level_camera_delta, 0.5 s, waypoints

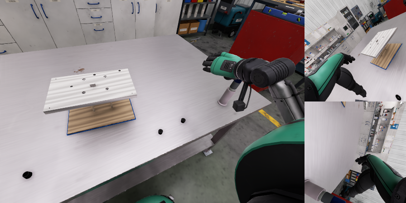R 293 290 438, 47 57 68, -84 4 55, 96, tips 15 -12 123, 21 106 124, 4 106 126, -13 107 122, -28 104 102. L -410 239 136, 6 94 34, -14 34 -93, 96, tips 15 12 123, 21 -106 124, 4 -106 125, -13 -107 122, -28 -104 102. Base. Head -26 39. Camera 492, 5 74 67, 100 -7 0

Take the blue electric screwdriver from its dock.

R589566504541497459500t500501501i500500500m500500500r500500500l500500500 L500500500
